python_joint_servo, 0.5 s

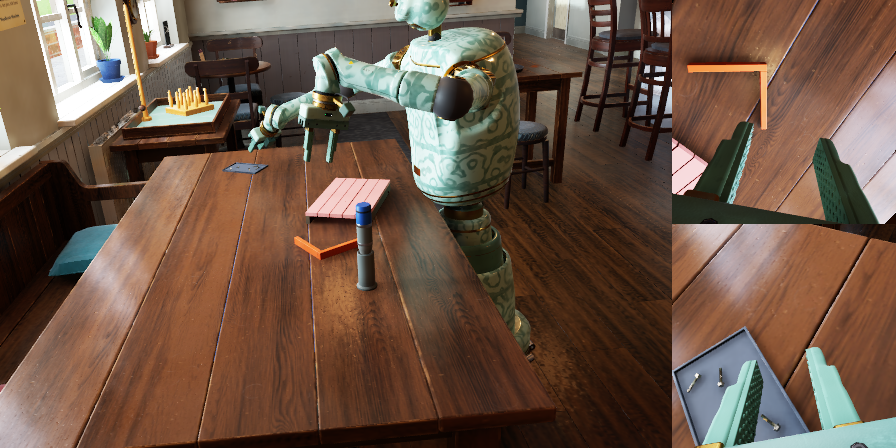R joints 70 57 -73 76 51 -84 -64, 609 -566 71, 38 -64 -67, -86 -52 0, 34. L joints 115 63 -89 108 128 -112 2, 513 321 271, 21 0 -98, 96 17 21, 47. Torso joints 260. Base. Camera 737 1693 683, -17 -90 -39, -98 21 -6
right.servo_j([1.214, 1.002, -1.278, 1.321, 0.882, -1.464, -1.124])
right.gripper.move(0.034)
left.servo_j([2.002, 1.093, -1.559, 1.885, 2.231, -1.950, 0.031])
left.gripper.move(0.047)
torso.move(0.260)
base.move(0.000, 0.000, 0.000)

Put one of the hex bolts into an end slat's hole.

right.servo_j([1.214, 1.002, -1.278, 1.322, 0.883, -1.466, -1.123])
left.servo_j([2.001, 1.093, -1.559, 1.885, 2.230, -1.950, 0.030])
base.move(-0.003, -0.043, 0.117)
